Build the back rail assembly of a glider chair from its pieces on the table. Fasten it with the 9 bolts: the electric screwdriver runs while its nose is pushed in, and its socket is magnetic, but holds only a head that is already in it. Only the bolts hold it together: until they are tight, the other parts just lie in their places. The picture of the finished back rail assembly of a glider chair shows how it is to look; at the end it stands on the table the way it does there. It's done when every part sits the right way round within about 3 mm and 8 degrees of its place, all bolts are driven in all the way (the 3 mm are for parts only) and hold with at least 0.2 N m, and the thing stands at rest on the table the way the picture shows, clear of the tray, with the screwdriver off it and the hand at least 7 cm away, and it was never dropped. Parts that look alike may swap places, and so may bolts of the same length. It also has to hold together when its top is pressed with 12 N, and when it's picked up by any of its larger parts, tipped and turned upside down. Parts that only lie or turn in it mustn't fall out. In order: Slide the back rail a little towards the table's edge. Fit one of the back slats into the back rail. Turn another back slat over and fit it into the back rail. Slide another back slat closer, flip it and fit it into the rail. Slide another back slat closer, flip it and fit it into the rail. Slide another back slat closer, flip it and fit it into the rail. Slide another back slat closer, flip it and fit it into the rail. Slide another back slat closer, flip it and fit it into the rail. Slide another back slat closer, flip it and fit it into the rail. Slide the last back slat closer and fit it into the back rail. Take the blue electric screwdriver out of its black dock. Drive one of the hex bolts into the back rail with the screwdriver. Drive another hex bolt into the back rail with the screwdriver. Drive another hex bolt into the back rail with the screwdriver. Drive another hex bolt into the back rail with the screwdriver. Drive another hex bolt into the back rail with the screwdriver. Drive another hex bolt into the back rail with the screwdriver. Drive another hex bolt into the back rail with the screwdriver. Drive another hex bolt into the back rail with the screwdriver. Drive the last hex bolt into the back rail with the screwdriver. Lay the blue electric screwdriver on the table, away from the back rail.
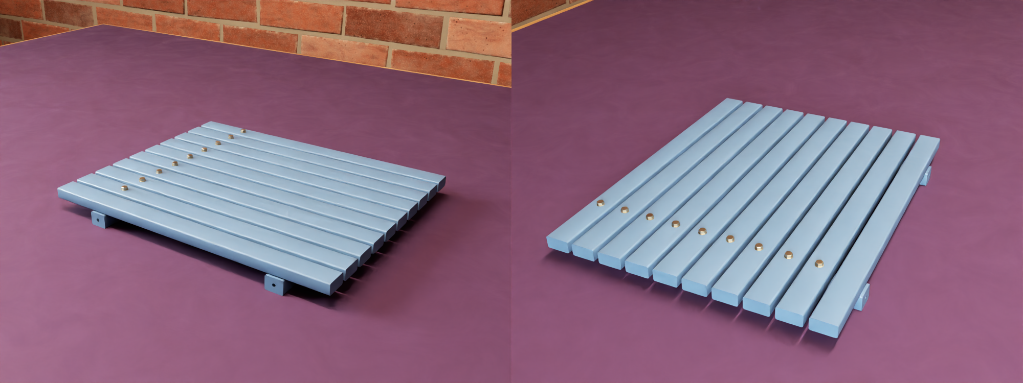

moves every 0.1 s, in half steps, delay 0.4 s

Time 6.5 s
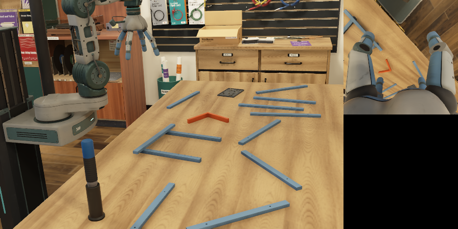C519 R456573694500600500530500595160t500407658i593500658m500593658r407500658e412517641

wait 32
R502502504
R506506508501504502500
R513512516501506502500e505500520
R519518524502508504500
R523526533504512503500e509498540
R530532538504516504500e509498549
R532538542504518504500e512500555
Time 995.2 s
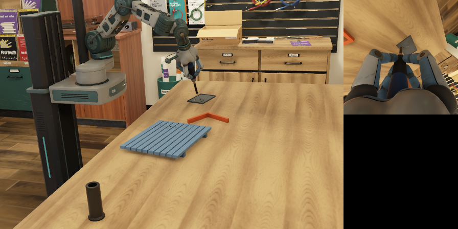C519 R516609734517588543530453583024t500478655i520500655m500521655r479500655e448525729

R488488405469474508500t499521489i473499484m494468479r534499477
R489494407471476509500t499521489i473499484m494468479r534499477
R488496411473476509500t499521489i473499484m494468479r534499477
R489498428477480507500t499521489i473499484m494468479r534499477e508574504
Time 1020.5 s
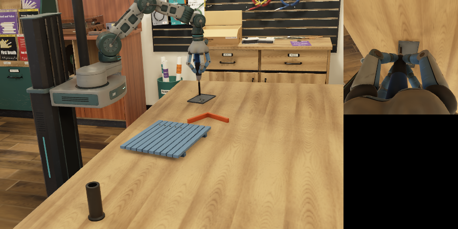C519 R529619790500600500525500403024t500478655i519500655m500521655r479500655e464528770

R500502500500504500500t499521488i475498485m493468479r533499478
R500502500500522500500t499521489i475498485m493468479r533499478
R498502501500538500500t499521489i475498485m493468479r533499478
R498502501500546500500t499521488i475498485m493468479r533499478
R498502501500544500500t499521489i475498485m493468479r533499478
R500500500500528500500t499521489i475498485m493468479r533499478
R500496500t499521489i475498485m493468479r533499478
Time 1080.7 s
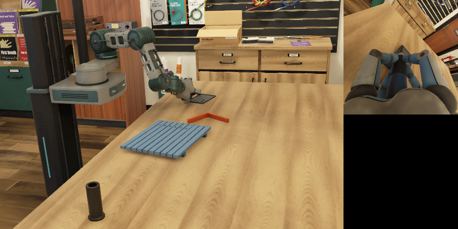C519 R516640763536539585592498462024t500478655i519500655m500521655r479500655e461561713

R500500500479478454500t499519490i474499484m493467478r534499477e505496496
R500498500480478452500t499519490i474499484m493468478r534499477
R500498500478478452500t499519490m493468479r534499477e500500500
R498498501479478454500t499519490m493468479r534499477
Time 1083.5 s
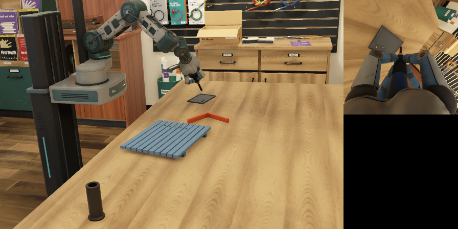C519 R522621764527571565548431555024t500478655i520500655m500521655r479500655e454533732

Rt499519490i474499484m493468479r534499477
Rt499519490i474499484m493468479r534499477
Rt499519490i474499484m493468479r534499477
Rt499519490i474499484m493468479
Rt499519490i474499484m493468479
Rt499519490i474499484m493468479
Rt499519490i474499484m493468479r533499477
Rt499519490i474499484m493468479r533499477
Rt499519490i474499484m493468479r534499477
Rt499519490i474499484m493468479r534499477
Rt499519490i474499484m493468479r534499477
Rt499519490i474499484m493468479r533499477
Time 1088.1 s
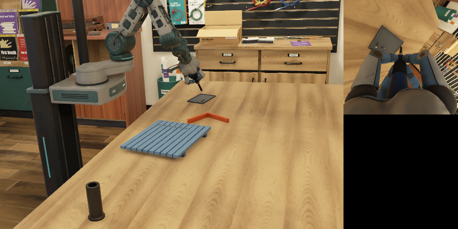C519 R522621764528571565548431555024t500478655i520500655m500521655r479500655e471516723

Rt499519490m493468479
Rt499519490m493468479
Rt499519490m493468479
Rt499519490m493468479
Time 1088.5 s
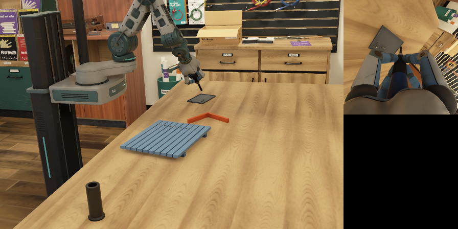C519 R522621764528571565548431555024t500478655i520500655m500521655r479500655e473514720

R499496498t499519490m493468479
R499492490498498501500t499519490m493468479
R498488482496496499500t499519490m493468479
R498482469491494499500t499519490m493468479
R498476461487494498500t499519490m493468479
R496470449482490497500t499519490m493468479
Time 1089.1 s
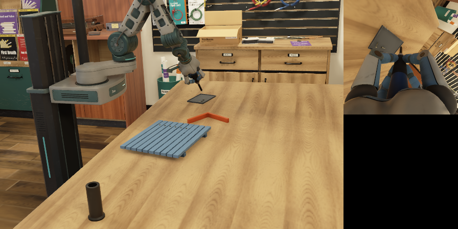C519 R522621764527571565547431555024t500478655i520500655m500521655r479500655e473514720

R496468436480488498500t499519490m493468479
R496466422476484497500t499519490i473499483m493468479
R495464413472482498500t499519490m493468479
R495466407470480499500t499519490m493468479
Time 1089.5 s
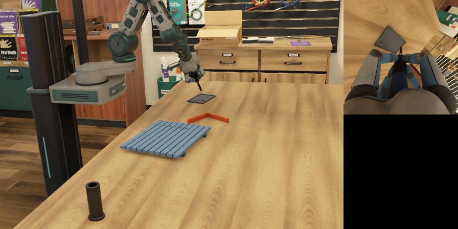C519 R521618758526575561545434561024t500478655i520500655m500521655r479500655e469511720

R496468404468478500500t499519490m493468479
R496470403469476502500t499519490m493468479
R496472403469476502500t499519490m493468479
R495476401470476504500t499519490m493468479
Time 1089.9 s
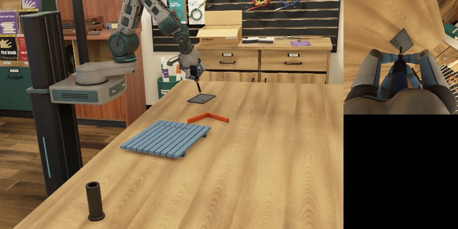C519 R520611742521584551536445575024t500478655i520500655m500521655r479500655e460506719

R497480400470474504500t499519490m493468479
R497484400470474505500t499519490m493468479
R497488400469474508500t499519490m493468479
R497492400469474508500t499519490m493468479
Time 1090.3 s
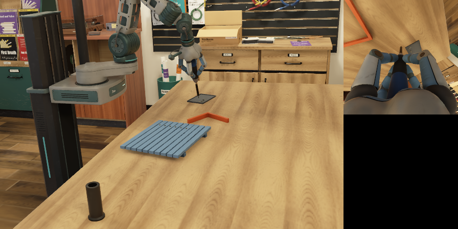C519 R519605722514593534523464590024t500478655i520500655m500521655r479500655e455504718

R499496399471472509500t499519490m493468479
R497502400472472511500t499519490m493468479
R498506404472474511500t499519490m493468479
R498508416475478512500t499519490m493468479
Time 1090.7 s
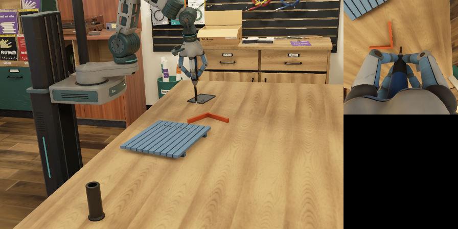C519 R518602700505599516506484599024t500478655i520500655m500521655r479500655e456504715

R497510427478480511500t499519490m493468479
R499512439482484508500t499519490m493468479
R499512452485486507500t499519490m493468479
R498508463489490506500t499519490m493468479
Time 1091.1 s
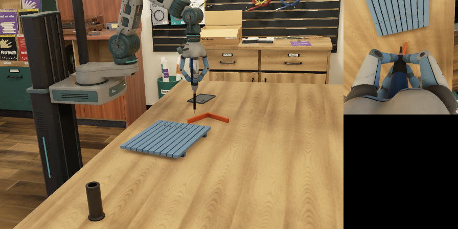C519 R517603680497600497487503599024t500478655i520500655m500521655r479500655e461506710

R499508471491492505500t499519490m493468479
R500506479493494504500t499519490m493468479
R500504487494496502500t499519490m493468479
R499502492496498501500t499519490m493468479
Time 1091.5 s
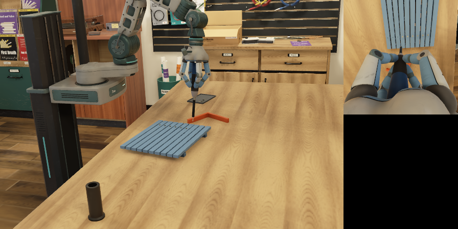C519 R517605666492598484474514596024t500478655i520500655m500521655r479500655e466508707

R498500494498498501500t499519490m493468479
Rt499519490m493468479
Rt499519490m494468479
Rt499519490m494468479
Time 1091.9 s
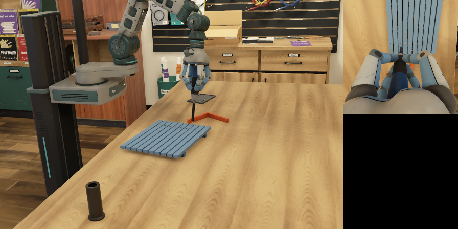C519 R517607661490597479470517594024t500478655i520500655m500521655r479500655e469509705

Rt499519490m494468479
Rt499519490m494468479
Rt499519490m494468479
Rt499519490m494468479
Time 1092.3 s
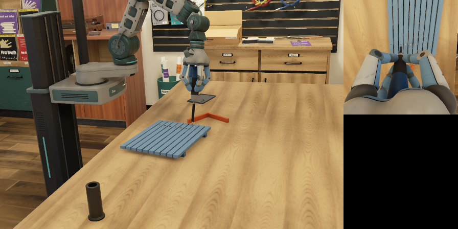C519 R516607660489597478469518593024t500478655i520500655m500521655r479500655e469509705

Rt499519490m494468479
Rt499519490m494468479
Rt499518490m494468479
Rt499518490m494468479
Rt499518490m494468479
Rt499519491m494468479
Rt499518491m494468479
Rt499518490m494468479
Rt499519490m494468479r534500476
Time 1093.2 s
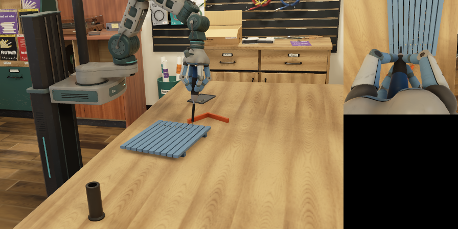C519 R516607661489597478469518593024t500478655i520500655m500521655r479500655e469509705

Rt499519490m494468479
Rt499519490m494468479
Rt499519491m494468480
Rt499518491m494468480
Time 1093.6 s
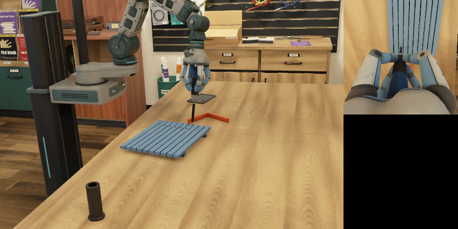C519 R516607661489597478469518593024t500478655i520500655m500521655r479500655e469509705

Rt499519490m494468479
Rt499519490m494468479
Rt499519490m494468479
Rt499519490m494468479
Rt499519490m494468479
Rt499519490m494468479
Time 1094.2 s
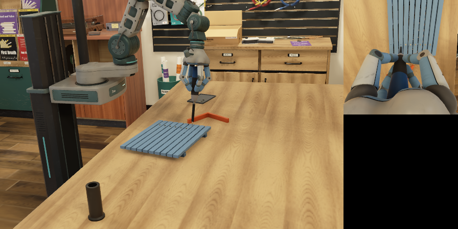C519 R516607661489597478469518593024t500478655i520500655m500521655r479500655e469509705

Rt499519490m494468479
Rt499519490m494468479
Rt499519490m494468479
Rt499519490m494468479
Rt499519490m494468479
Rt499519490m494468479
Rt499519490m494468479
Rt499519490m494468479
Rt499519490m494468479
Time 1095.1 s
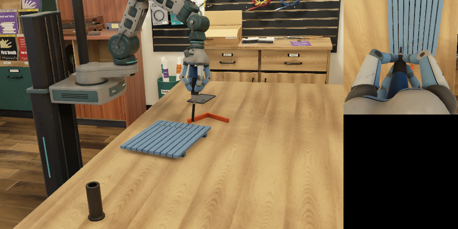C519 R516607661489597478469518593024t500478655i520500655m500521655r479500655e469509705

Rt499519490m494468479
Rt499519490m494468479
R499502496t499519490m494468479
R498506492t499519490m494468479
R497508490t499519490m494468479
R495508491t499519490m494468479
R496506495t499519490m494468479
R497506499t499519490m494468479
R500504500t499519490m494468479
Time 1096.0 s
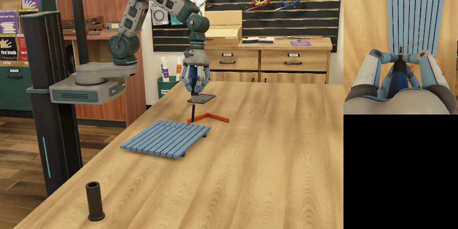C519 R516608660489597478469518593024t500478655i520500655m500521655r479500655e469509704

R501502502t499519490m494468479
R501500504t499519490m494468479
R501500504t499519490m494468479
R499498496506500498500t499519490m494468479
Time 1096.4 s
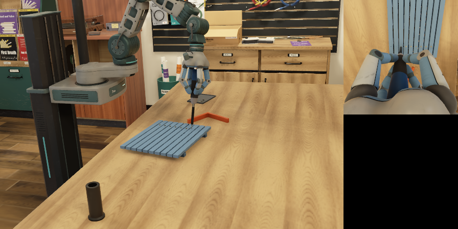C519 R516610658489597478469518593024t500478655i520500655m500521655r479500655e470510703

R493494485513500494500t499518490m494468479
R488492475518500490500t499518490m494468479
R484494471520500489500t499518491m494468479
R485496473518500490500t499518491m494468479
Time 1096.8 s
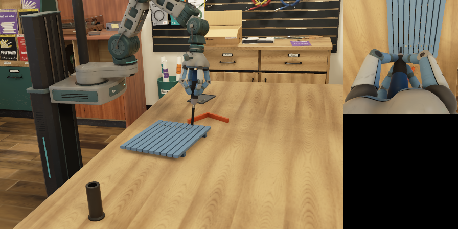C519 R516611659489597478469518593024t500478655i520500655m500521655r479500655e470510703

R488498475515500493500t499518491m494468479
R489500480513500494500t499518491m494468479
R493500483511500494500t499518490m494468479
R494500489t499518490m494468479
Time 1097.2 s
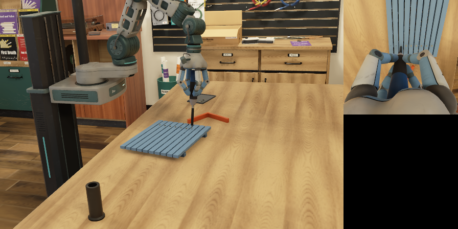C519 R514610655495599488469510595024t500478655i520500655m500521655r479500655e466509697

Rt499518490m494468479
Rt499518490m494468479
Rt499518490m494468479
R500496500t499518490m494468479
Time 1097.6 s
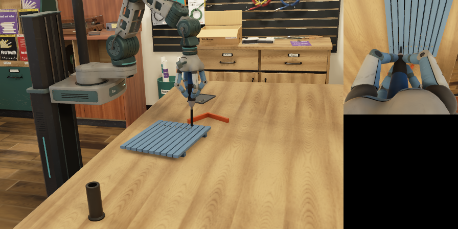C519 R512610651499600498470502595024t500478655i520500655m500521655r479500655e463509691

Rt499518490m494468479
Rt499518490m494468479
Rt499518490m494468479
Rt499518490m494468479
Rt499518490m494468479
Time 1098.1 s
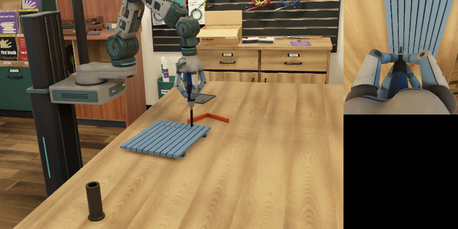C519 R512610650500600498470501595024t500478655i520500655m500521655r479500655e463509691

R502500499t499518490m494468479
R502502499t499518491m494468479
R501502497t499518490m494468479
Rt499518490m494468479
Rt499518490m494468479
Rt499518491m494468479
Rt499518491m494468479
